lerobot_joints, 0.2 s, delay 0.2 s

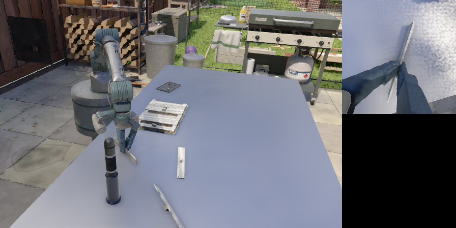R joints 57 55 57 0 68 163, 422 -605 19, 0 0 -100, -64 -77 0, 2. Torso joints 6. Base. Camera 823 -1482 668, -21 87 -45, 97 25 4
{"j1.pos": 57.0, "j2.pos": 54.9, "j3.pos": 56.9, "j4.pos": -0.2, "j5.pos": 67.9, "j6.pos": 163.1, "grip.pos": 3, "t1.pos": 6.2, "forward.pos": 0.0, "left.pos": 0.0, "turn_left.pos": 0.0}

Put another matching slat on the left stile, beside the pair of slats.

{"j1.pos": 58.1, "j2.pos": 55.8, "j3.pos": 55.2, "j4.pos": 3.1, "j5.pos": 69.8, "j6.pos": 160.8, "grip.pos": 0, "t1.pos": 6.1, "forward.pos": 0.0, "left.pos": 0.0, "turn_left.pos": 0.0}
